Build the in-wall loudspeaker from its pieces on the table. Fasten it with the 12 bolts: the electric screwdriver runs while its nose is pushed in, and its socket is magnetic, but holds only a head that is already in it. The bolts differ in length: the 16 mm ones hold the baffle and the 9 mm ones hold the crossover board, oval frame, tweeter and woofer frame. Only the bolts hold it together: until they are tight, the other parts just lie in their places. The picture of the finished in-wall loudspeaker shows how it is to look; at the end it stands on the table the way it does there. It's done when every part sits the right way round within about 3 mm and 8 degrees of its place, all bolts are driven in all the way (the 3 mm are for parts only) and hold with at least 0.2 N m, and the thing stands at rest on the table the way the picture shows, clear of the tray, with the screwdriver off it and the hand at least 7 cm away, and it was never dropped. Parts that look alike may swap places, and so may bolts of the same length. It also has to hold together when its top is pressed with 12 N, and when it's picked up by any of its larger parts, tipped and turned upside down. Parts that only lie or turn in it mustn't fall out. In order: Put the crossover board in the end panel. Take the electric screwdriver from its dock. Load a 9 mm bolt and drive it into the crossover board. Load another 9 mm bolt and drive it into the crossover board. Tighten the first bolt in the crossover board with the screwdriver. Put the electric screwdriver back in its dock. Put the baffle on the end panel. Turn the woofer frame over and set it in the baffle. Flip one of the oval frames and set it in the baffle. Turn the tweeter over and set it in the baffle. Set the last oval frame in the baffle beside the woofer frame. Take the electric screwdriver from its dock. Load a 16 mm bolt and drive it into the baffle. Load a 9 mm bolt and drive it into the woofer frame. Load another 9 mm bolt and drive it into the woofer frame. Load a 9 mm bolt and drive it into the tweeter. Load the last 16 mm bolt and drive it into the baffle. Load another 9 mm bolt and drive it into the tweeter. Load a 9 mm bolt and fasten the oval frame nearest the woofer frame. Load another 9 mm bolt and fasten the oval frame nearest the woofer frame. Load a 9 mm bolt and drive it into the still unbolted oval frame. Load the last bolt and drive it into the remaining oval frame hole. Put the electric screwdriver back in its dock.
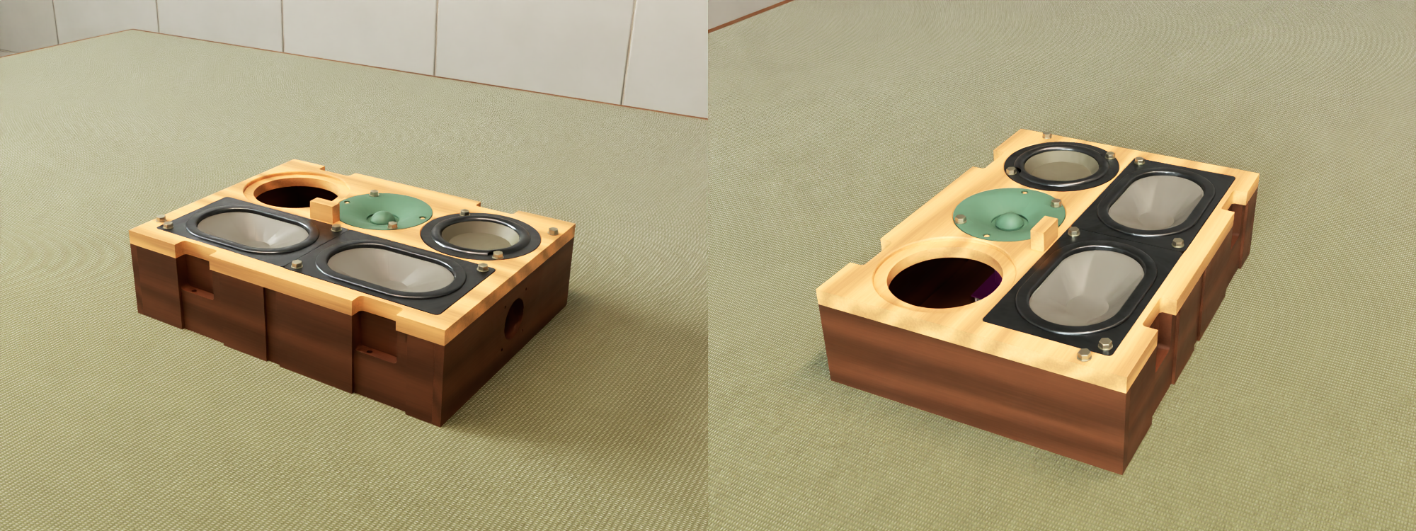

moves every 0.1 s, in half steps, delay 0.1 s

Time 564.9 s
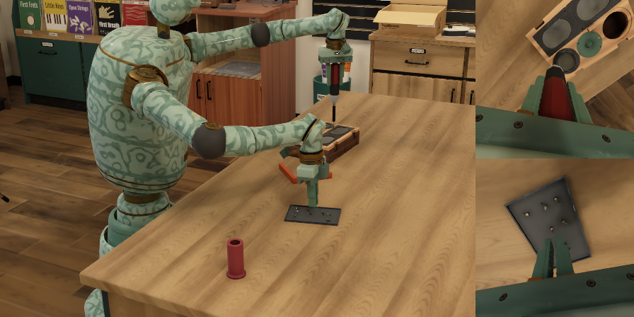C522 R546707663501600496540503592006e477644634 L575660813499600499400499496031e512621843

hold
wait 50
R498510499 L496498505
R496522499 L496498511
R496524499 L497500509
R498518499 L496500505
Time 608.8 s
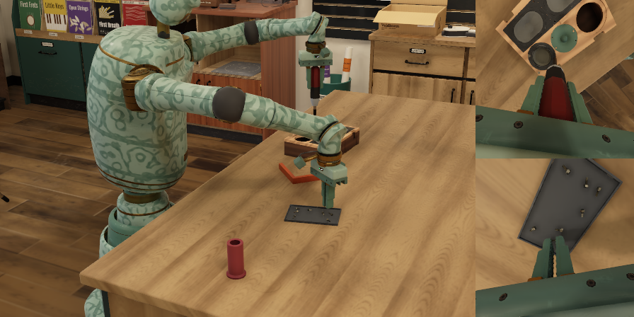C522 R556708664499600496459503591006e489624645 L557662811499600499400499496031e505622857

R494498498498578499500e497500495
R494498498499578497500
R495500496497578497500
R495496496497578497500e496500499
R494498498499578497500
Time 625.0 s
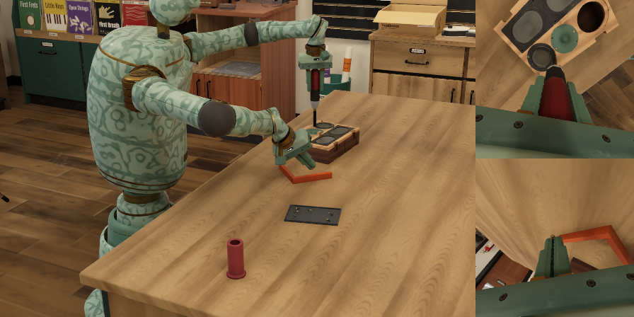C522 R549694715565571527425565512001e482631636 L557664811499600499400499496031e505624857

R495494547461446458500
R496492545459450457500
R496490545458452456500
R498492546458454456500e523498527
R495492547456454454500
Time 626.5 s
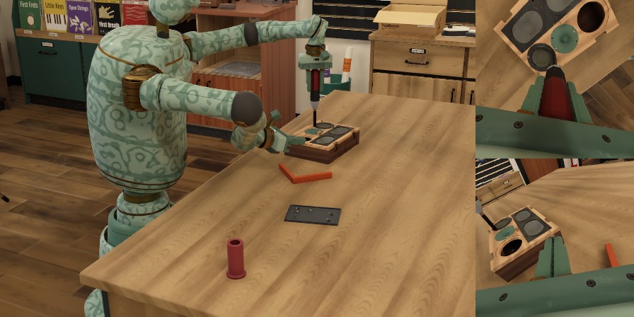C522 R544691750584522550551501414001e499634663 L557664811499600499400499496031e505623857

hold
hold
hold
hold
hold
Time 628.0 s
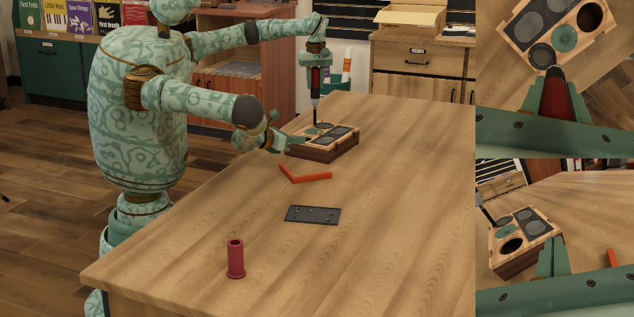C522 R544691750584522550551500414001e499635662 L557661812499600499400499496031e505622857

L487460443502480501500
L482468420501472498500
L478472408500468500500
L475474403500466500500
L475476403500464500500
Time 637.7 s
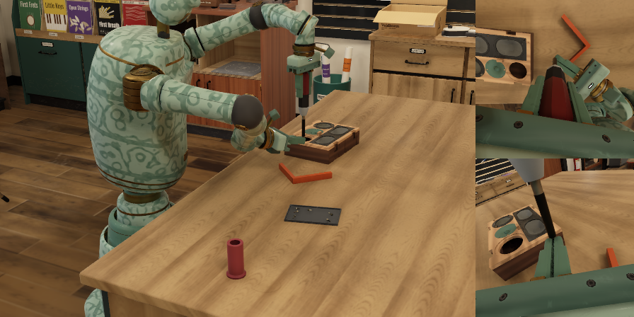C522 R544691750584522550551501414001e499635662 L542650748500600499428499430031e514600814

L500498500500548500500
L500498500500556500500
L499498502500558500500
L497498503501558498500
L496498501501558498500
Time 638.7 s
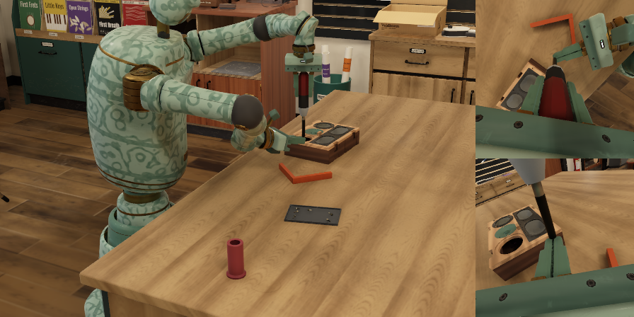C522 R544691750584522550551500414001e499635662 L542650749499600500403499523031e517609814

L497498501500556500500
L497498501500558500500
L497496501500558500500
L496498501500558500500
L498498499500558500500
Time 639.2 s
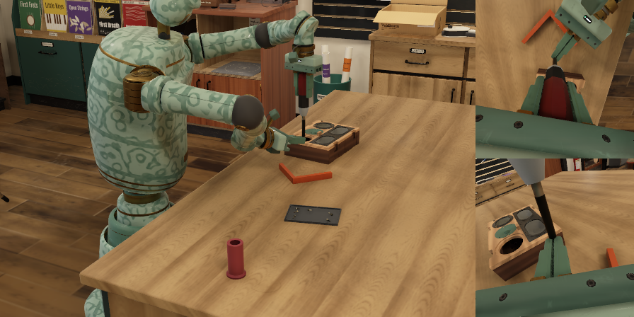C522 R544691750584522550551500414001e499635662 L543650750499600500428499569031e518616813

L498498499500558500500
L498498499500556500500
L498496499500540500500e500504500
L498494499500518500500
hold
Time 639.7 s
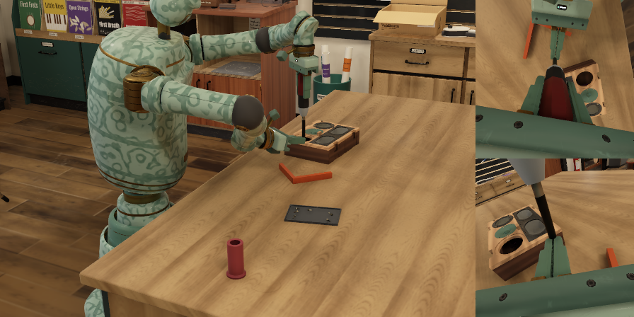C522 R544691750584522550551500414001e499636662 L544650750499600501466498594031e519619812

hold
hold
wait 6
R497500501498500499514
R497500501498500499509
R500498500 L497496501498500499500
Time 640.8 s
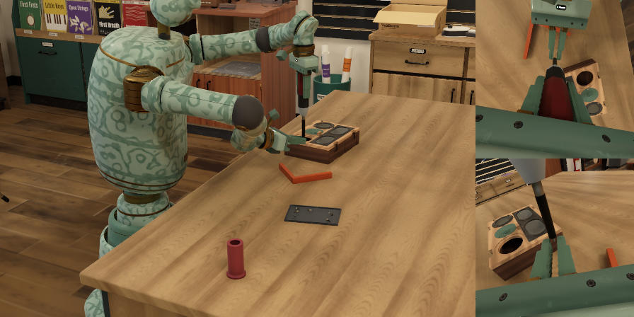C522 R544691750584522550551500414014e499636662 L544650750499600501466499594031e519619812

L497496501
R496498499 L501490504500498500500
R491496497 L503476509500494500500
R485494493 L509474524500482500500
R480492491 L518488548500464500500
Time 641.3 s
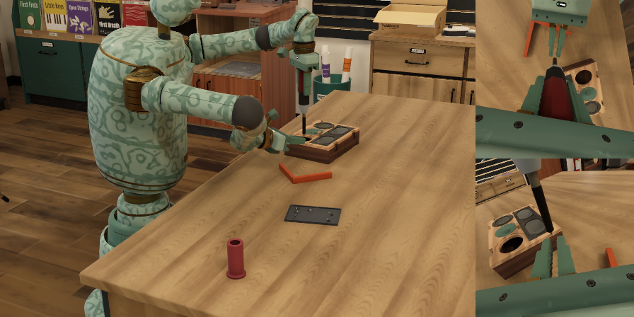C522 R543691750584523550551500414009e499636662 L544647751499600501463499593031e518618813

R476494490 L526504568500450500500
R478494491 L529508573500446500500
R485496480504502508500 L529508573500444500500
R500500462510508522500 L531510573500444500500
R514508439517514539503e473456453 L532510574502444501500
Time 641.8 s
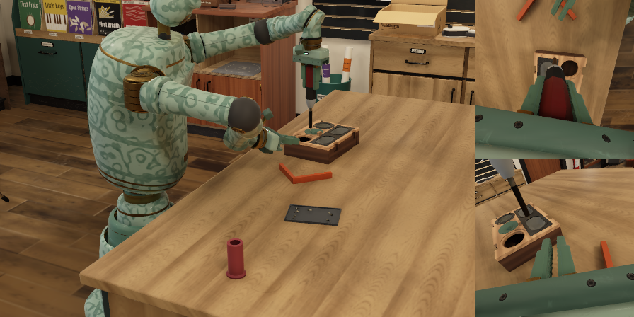C522 R538690745583525549550504413009e497635657 L551649769499600500424500565031e517615826

R523514419524520556503 L532510574502446501500
R522514402528526568496 L530508575500444500500
R522514396525534571500e454432443 L530510575500444500500
R523512398521538570500e459440459 L531510571501448498500
R521512399520540568500e465446472 L529514566503450499500
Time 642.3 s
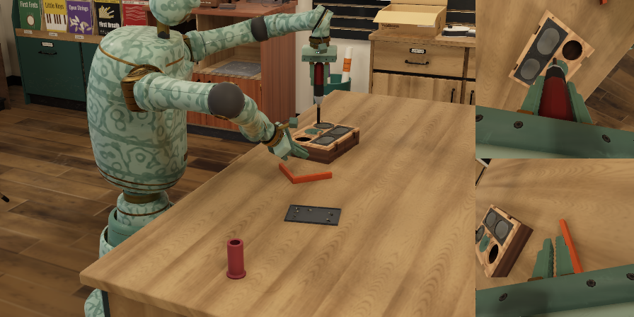C522 R544694719568563538509545411006e485618640 L560653790499600499401499515031e513615841

R517508403517542563500e480436496 L521516551500460500500
R518510407511546556500e497438516 L510522527500480500500
R522508408503548554500e503470511 L503524509
R519508403499552554500e503514497 L497516501
R514510399498554558500e506542494 L498508499
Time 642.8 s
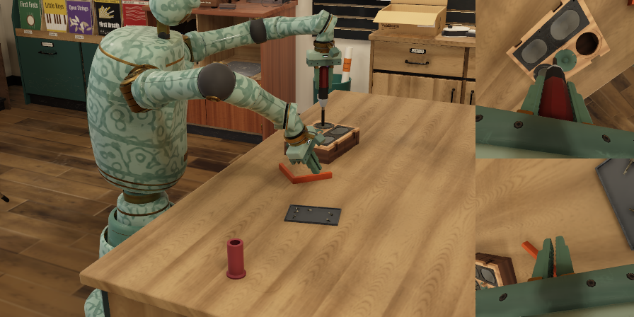C522 R550695697544587524453545424006e482608640 L563659797499600500400499496031e512618844

R514506395494558557500e518540508 L500494500500500500500
R510510394488560555500
R511528415487550544500e539536536
R511538442490534530500
R500544468494518517500
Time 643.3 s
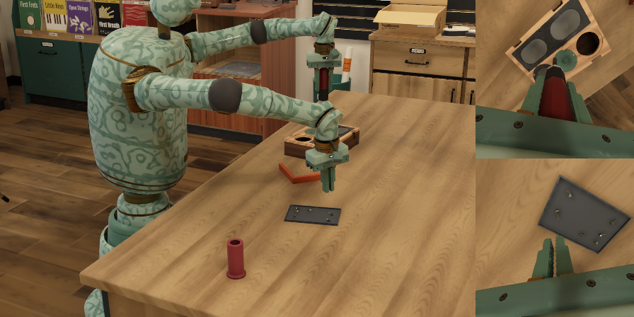C522 R555700672508599506410510458006e487618643 L563660797499600500400499496031e512619844

R496542488496506507500
R497528497
R500514500 L498498499
hold
R497500501
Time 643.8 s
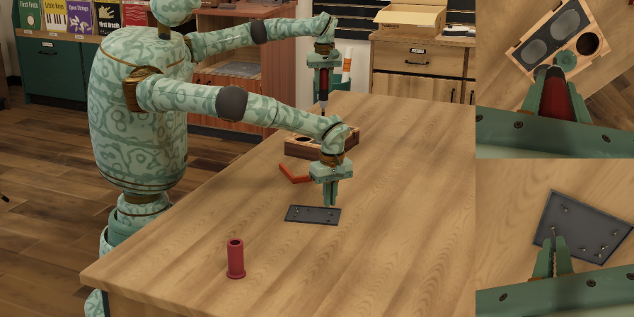C522 R556708669503600504407504463006e491624646 L563660797499600500400499496031e512619844

hold
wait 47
R499506497 L497498503
R499520496500496500500 L497498509
R499524496 L496500511
R501520498
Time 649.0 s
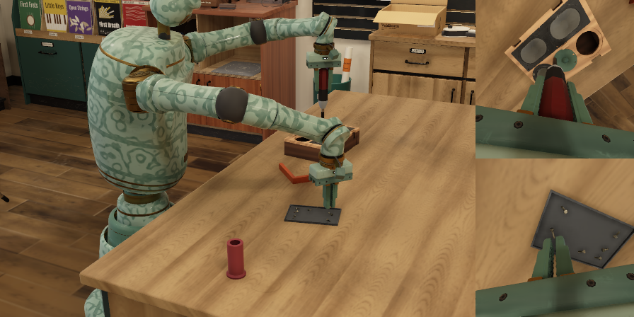C522 R555711668502600504408504461006e491627647 L563660799499600500400499496031e511619845

R500512500501500498500 L497500501
R498508499
R498508499 L497500501
R497508501
R497506501 L498498499
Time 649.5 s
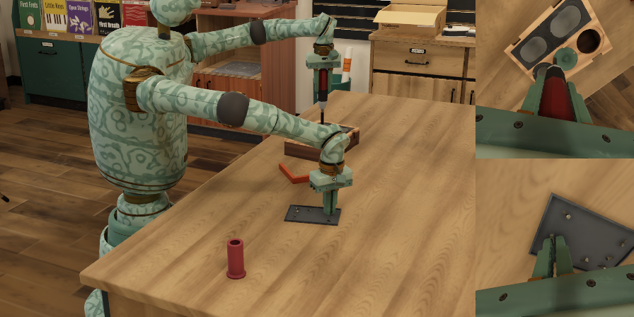C522 R556714668503600504408504461006e491628647 L563661799499600500400499496031e511620846

R498502499500500500504
R498502499500500500504 L498498499
R498502499500500500490
L498500499
L500500500
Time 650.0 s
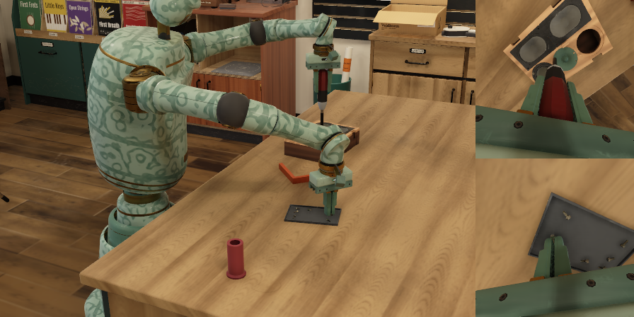C522 R555714668503600504408504461002e491629647 L562661799499600500400499496031e511620846

L500500500
hold
hold
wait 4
R500488500 L498500499
R498468499 L498506499
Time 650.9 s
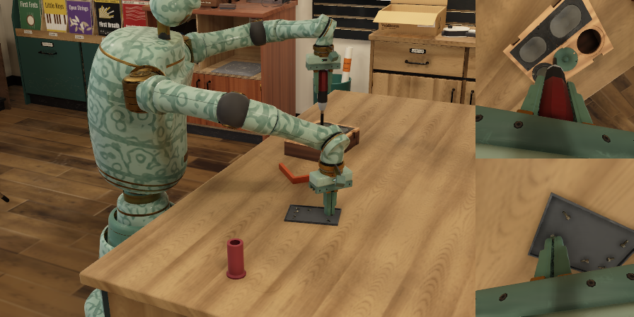C522 R555714668503600504408504461001e491628647 L563662799499600500400499496031e511621846

R497450508501494496500 L497508501
R494444523504488489500 L497510501
R494456549508474477500e472468470 L499512502
R492474575510456463500 L500512500
R489484596510446451500
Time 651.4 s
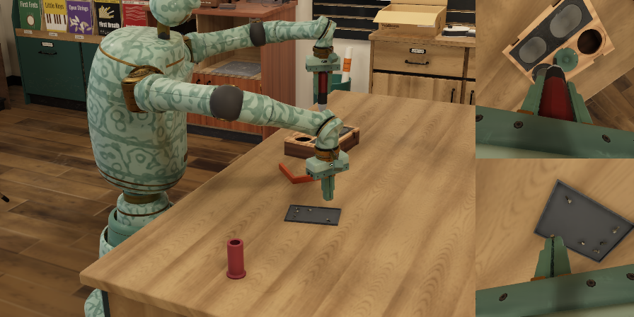C522 R554703676515599508416517448001e485621640 L563663799499600500400499496031e511621846

R489486604511446447500
R491486604507446446500
R489486602500448443500 L499510502
R489484604497452440500
R489484604493454439500
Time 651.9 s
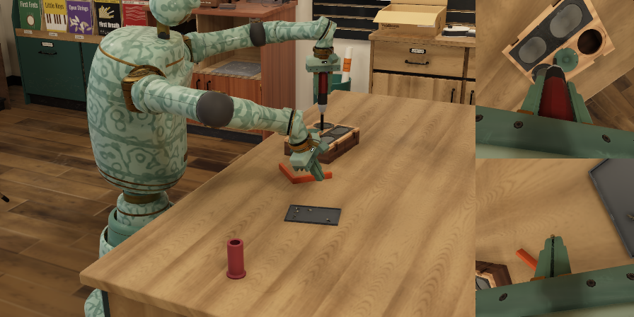C522 R551699700548583527462548421001e480625635 L563664799499600500400499496031e511621846

R489482604489458437500
R488480601486462434500 L498510499
R488480599484466434500
R486480599480470432500
R486482599478476432500
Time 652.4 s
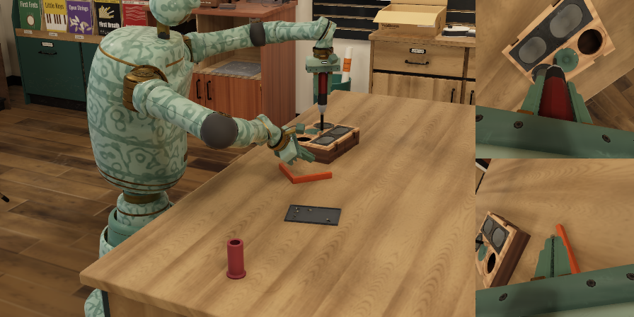C522 R547695729576548544527538412001e484645641 L562664799500600500400500496031e511621846

R485482596476480431500 L499510502
R486484580480484441500
R487488559484490453500
R492492537490494472500
R496496518e505504516
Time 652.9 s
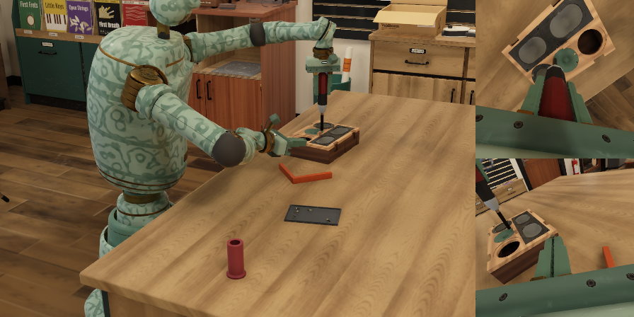C522 R545691748585516550550503414001e487658652 L562664799499600500400499496031e511622846

hold
R499500502501500498500
L500510500
hold
R500500500
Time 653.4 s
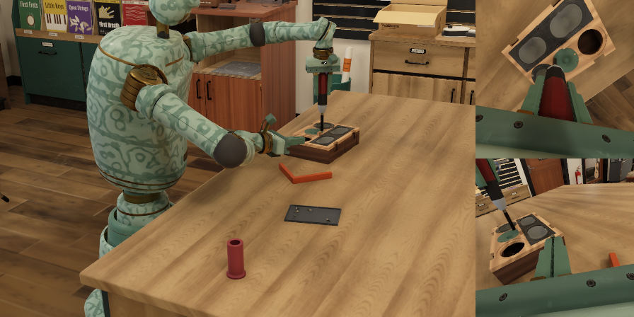C522 R544691751585511551551500414001e488659654 L562664799499600500400499496031e511622846

hold
hold
hold
hold
L498508499
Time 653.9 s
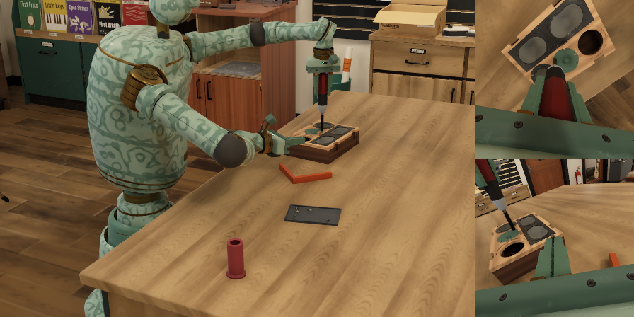C522 R544691751585512551551500414001e488659654 L563664799499600500400499496031e511622846

hold
hold
hold
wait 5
L500504500
L500496500
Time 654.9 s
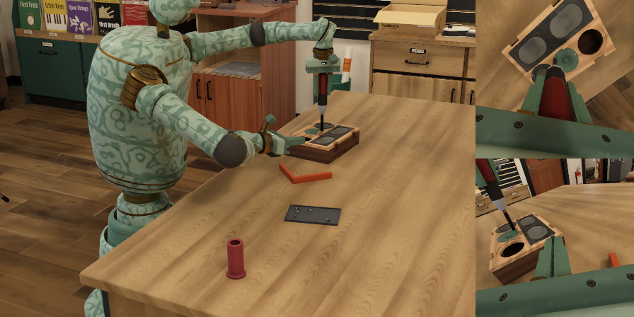C522 R544691750585512551551500414001e488659654 L562664799499600500400499496031e511622846

L498492499
L498490499
L498478499
L497458497
L489450477501490498500
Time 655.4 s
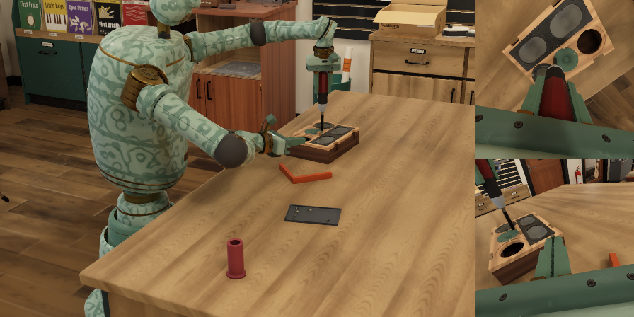C522 R544691751585512551551500414001e488659654 L563661799499600500400499496031e511618845

L479456449500476500500
L472464425500466500500
L468470413500462500500
L462472410500460500500
L463472408500458500500
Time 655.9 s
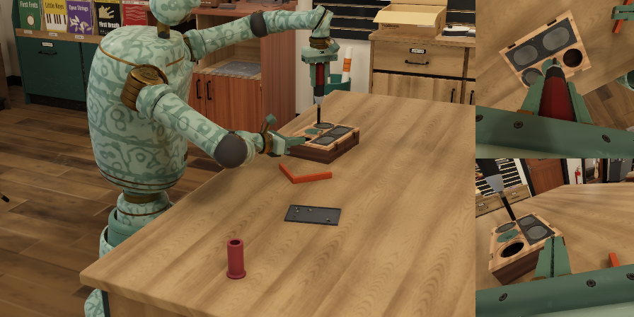C522 R544691750585512551551500414001e488659654 L557652784499600500404499473031e513610838

L462472405500458500500
L462474405498458499500
L463474408498460499500
L462472412500462500500
L470482431500468500500
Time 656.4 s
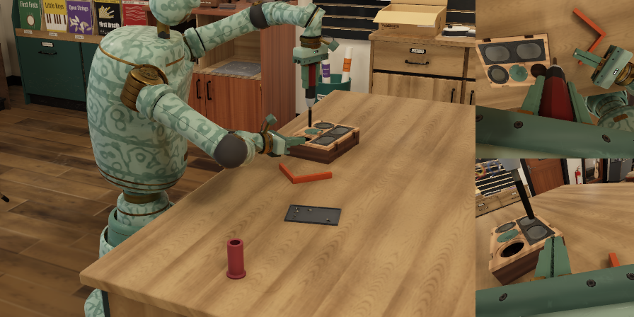C522 R544691751585512551551500414001e488659654 L547645756499600500423499436031e513597817

L482500458498480499500
L491510482498490499500
L496506494
L497500497
hold
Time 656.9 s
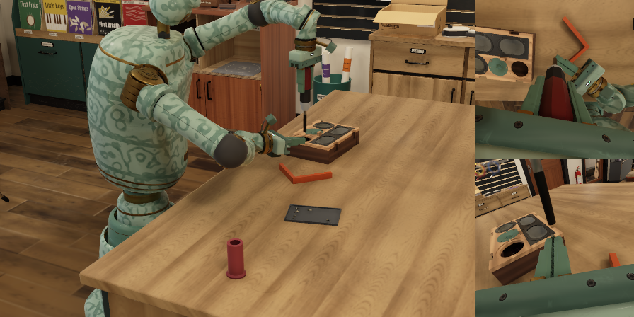C522 R544691751585512551551500414001e488659654 L543645747500600499433499426031e513597812

hold
hold
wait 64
L496500501
L492512504
L490518505
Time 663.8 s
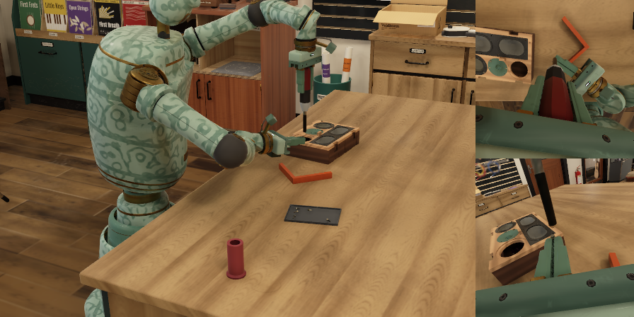C522 R544691750585512551551500414001e488659654 L543646747500600499432499426031e513597813

L492512504
L496504501
L498500499
L498500499
hold
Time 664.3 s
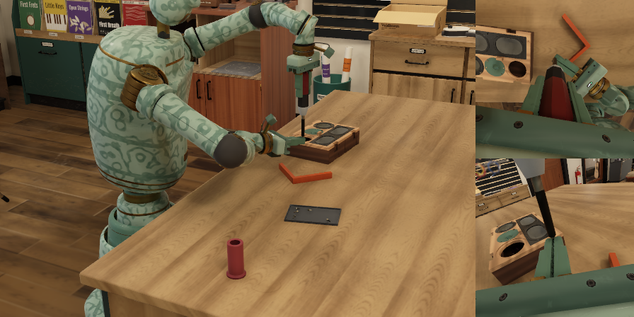C522 R544691750585512551551500414001e488659654 L542649747500600499432499426031e513598814

L497498501500504500500
L497498501500514500500
L500500500500528500500
L501500498500544500500
L500500500500554500500
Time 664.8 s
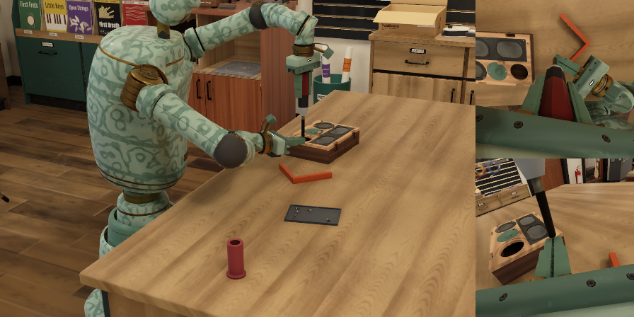C522 R544691750585512551551500414001e488659654 L542650748499600499422499437031e514601814

L499498502500558500500
L497498503498558499500
R498496499 L496500501500558500500
L496500499500558500500
L497498497500556500500
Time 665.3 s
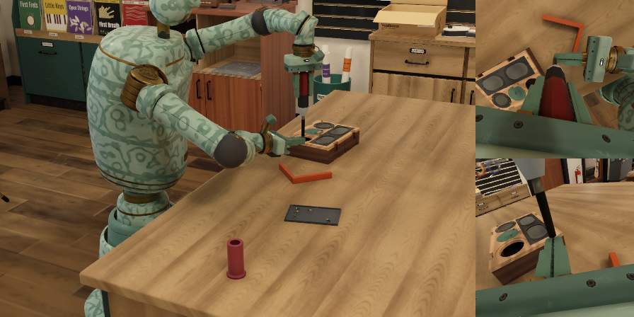C522 R544691751585512551551500414001e488659654 L542650749499600499402499481031e516605814

L498498499500556500500
L498498499500558500500
L500498500500558500500e508530496
L499498502500558500500
L499498502498558499500
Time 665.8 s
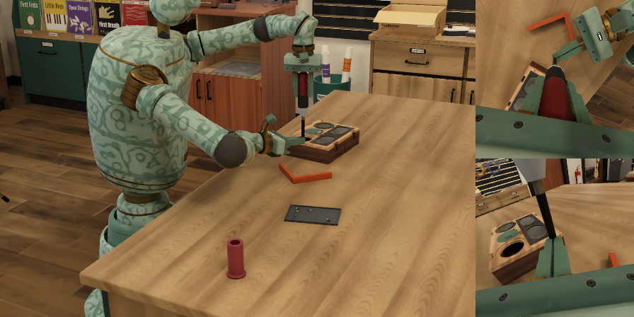C522 R544691750585512551551500414001e488659654 L542650749499600500408499540031e518613814

L497496501500558500500
L494498498500556500500
L496500499500556500500
L498498499500558500500
L498498499500558500500
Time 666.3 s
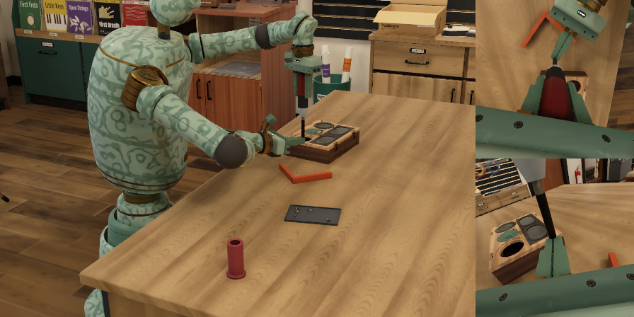C522 R544691750585512551551500414001e488659654 L543650750499600501442499581031e518618813

L498496499500546500500
L498496499498524499500e499498502
L497494501
hold
hold
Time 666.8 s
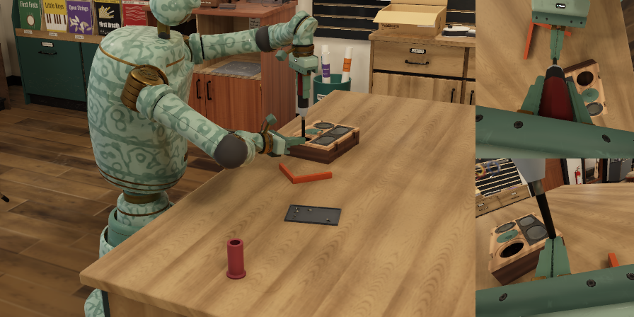C522 R544691750585511551551500414000e488659654 L543650750500600501466499594031e518619813

hold
hold
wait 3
L498494499
L498492499
hold
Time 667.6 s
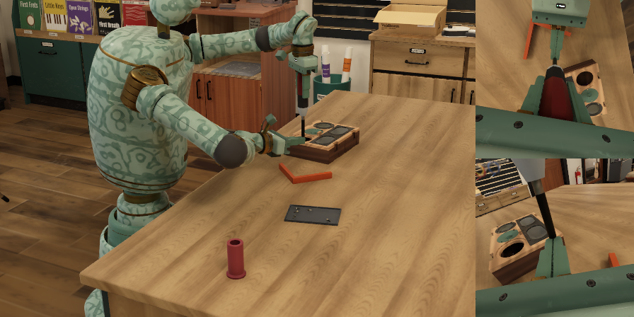C522 R544691750585511551551500414000e488659654 L543650750500600501466499594031e518619813

hold
hold
hold
hold
hold
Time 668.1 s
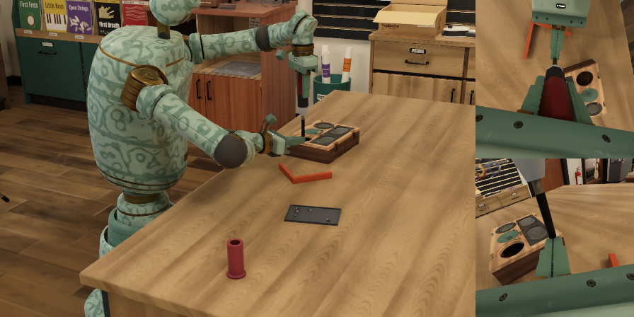C522 R544691750585511551551500414000e488659654 L543650750500600501466499594031e518619813

hold
hold
hold
hold
hold
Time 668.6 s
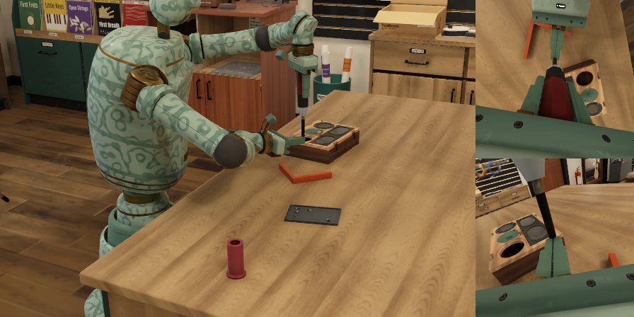C522 R544691750585511551551500414000e488659654 L543650750500600501466499594031e518619813

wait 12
R499500502500500500514
R499500502499500502509
hold
R496496499 L499488502
R491496495 L501476503500496500500
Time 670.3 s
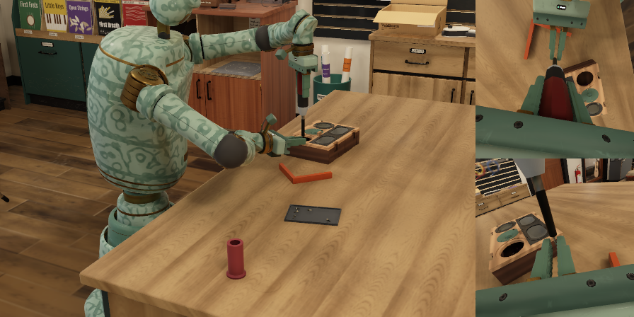C522 R544691751585512551551500414009e488659654 L543649750500600500466500594031e518618813

R484496491 L508476507500480500500
R478496489 L519490513500460500500
R477496488 L526502517500448500500
R478494489500500500503 L528506518500444500500
R486498479511504512503 L526506517500442500500
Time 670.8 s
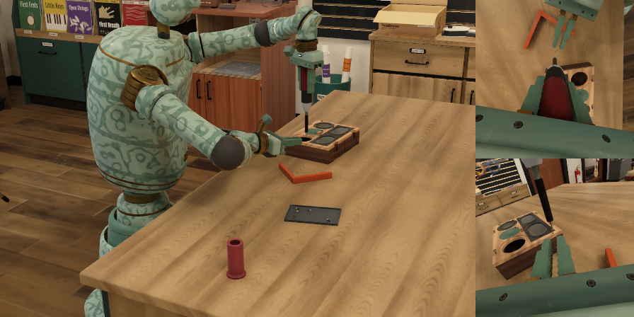C522 R540691748585512551551500414009e486659651 L547647752499600500443499582031e518614814

R497504463529512535488 L526506517500444500500
R504508449542516552500e474480458 L525508519501444498500
R506508443549518561500 L527508520501444498500
R506506443549524563500 L525506519500444500500
R507506441545532561500 L526506517500444500500
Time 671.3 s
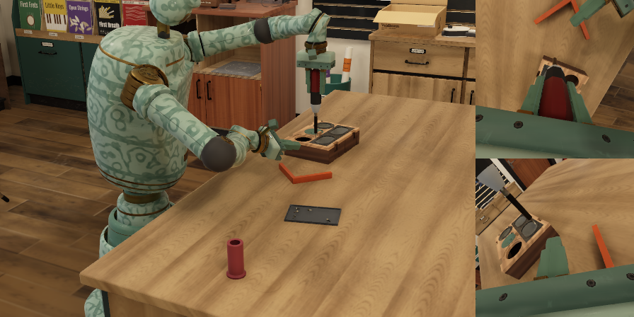C522 R539691737583531547531545416000e478655639 L554650757499600500407499537031e517611816

R507506441544536559500 L524508516500446500500
R504508442544538559500 L522512516500452500500
R505508441542540558500e485464474 L515518511500466500500
R505508441540546557500 L506526506
R506508439536552556500 L499522502
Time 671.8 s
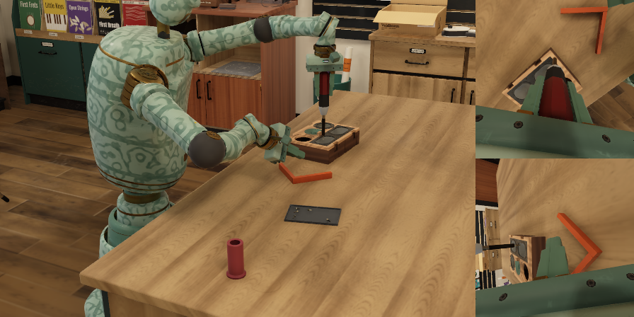C522 R542692721573557537469577444000e473647632 L560655760499600499400499496031e517613816

R503508440533552553500 L498510499
R501506441529554552500 L498502499500500500500
R501506439525560551500
R503504440524564550500
R502504442522564547500
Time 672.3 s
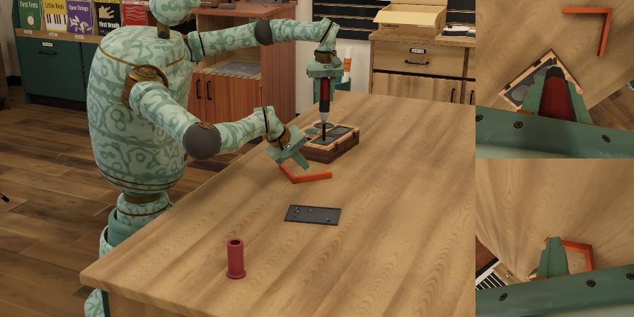C522 R544694704555580523418557496000e472641629 L560658760499600499400499496031e518614816

R503504440518566546500e509472503
R501504439513570542500
R501504439510572541500 L497496501
R501504441506572540500
R501504439502574539500
